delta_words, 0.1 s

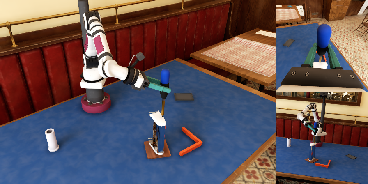R 108 473 805, 88 43 20, 22 0 -97, 34. Camera 804, 0 52 85, 100 0 0

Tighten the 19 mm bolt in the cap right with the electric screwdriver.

R right 0 close 34
